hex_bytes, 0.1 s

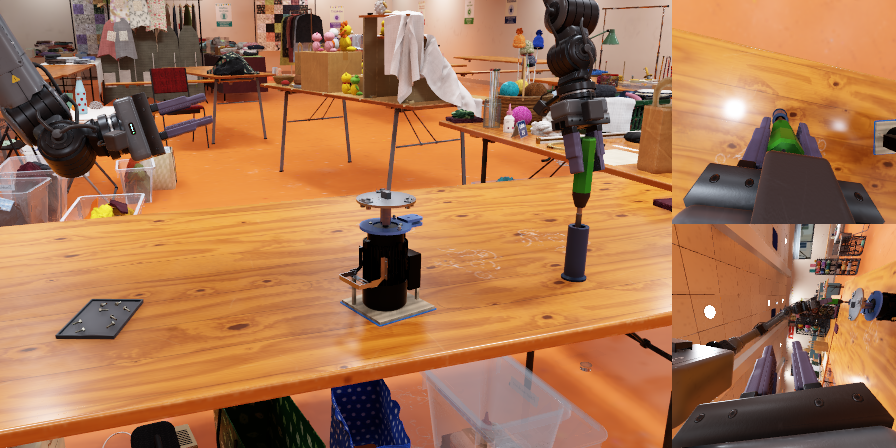R -212 121 1027, 93 -24 28, 29 94 -15, 24. L 467 250 1197, 12 94 -32, -94 0 -34, 37. Base. Camera 1236, 0 29 96, 100 1 0

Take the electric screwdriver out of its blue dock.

800800800800800800BE28567FE70B800800800FFF800800800
